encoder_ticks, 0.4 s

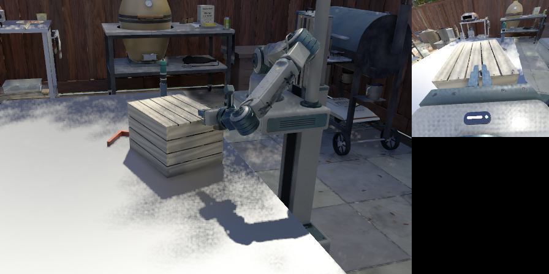R joints -84 68 -46 79 -24 92 -53, 442 301 218, 27 -95 -17, -96 -27 -2, 6. Torso joints 529. Base. Camera 855 1555 662, -30 -88 -37, -95 31 2
1094,2820,1530,2952,1780,3100,1446,6,529,0,0,2048

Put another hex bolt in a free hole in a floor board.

1053,2797,1518,3024,1789,3075,1463,0,527,0,0,2048
